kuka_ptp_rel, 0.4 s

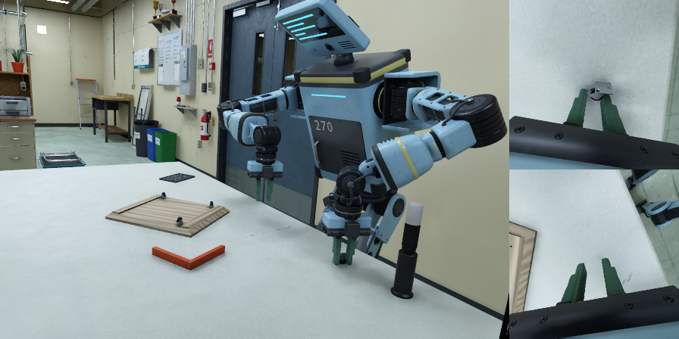R joints 96 15 -96 102 -107 84 -161, 397 -5 76, -1 0 -100, -94 34 1, 26. L joints 105 66 -117 109 74 -59 -65, 400 370 14, -1 0 -100, -92 40 1, 23. Torso joints 445. Base. Camera 1091 976 419, -54 -82 -20, -84 54 6

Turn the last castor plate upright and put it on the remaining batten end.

L: PTP_REL {A1 0.97, A2 0.58, A3 1.36, A4 2.39, A5 0.29, A6 -2.43, A7 6.59}
L: GRIP(0.3)
